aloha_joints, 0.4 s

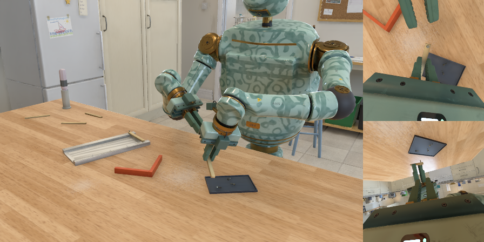R joints 41 14 -20 112 96 -104 1, 512 -32 925, 22 79 -57, -97 25 -2, 13. L joints 85 21 -78 78 120 -91 127, 547 24 855, -11 -40 -91, -74 64 -19, 11. Torso joints 247. Base. Camera 1319 471 1286, -77 -55 -33, -58 81 1
[1.480, 0.374, -1.365, 1.370, 2.091, -1.586, 2.223, 0.10, 0.707, 0.250, -0.347, 1.954, 1.671, -1.807, 0.015, 0.12, 0.247, 0.000, 0.000, 0.000]

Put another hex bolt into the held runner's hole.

[1.481, 0.372, -1.366, 1.369, 2.090, -1.586, 2.225, 0.00, 0.706, 0.251, -0.344, 1.955, 1.673, -1.807, 0.013, 0.12, 0.247, -0.002, -0.005, 0.000]
